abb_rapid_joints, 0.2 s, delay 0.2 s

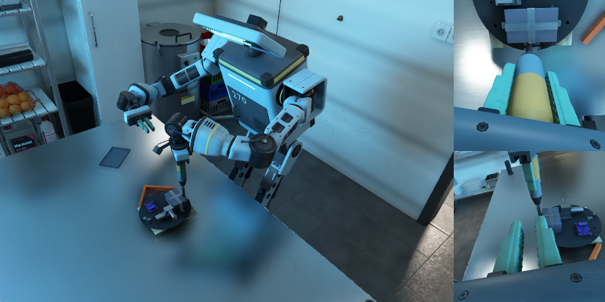R joints 63 40 -36 88 125 -68 110, 529 -137 255, 0 98 -19, 100 0 0, 15. L joints 100 22 -75 84 77 -102 -141, 542 116 201, -2 5 -100, -34 -94 -4, 34. Torso joints 448. Base. Camera 1127 1029 1113, -53 -60 -60, -77 64 5
T_ROB_R: MoveAbsJ [63.0,39.9,-35.6,88.0,125.0,-68.2,109.7], vmax, fine, tool0;
T_ROB_R: g_MoveTo 15.4;
T_ROB_L: MoveAbsJ [99.9,22.4,-74.9,83.9,77.5,-102.1,-141.1], vmax, fine, tool0;
T_ROB_L: g_MoveTo 33.8;
Set_torso [447.8];
Set_base [0.0,0.0,0.0];

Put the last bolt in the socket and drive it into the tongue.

T_ROB_R: MoveAbsJ [62.8,40.0,-35.6,88.3,125.0,-68.1,109.7], vmax, fine, tool0;
T_ROB_L: MoveAbsJ [100.3,22.9,-74.8,85.6,76.6,-101.9,-140.1], vmax, fine, tool0;
T_ROB_L: g_MoveTo 0.0;
Set_base [0.0,0.2,0.0];
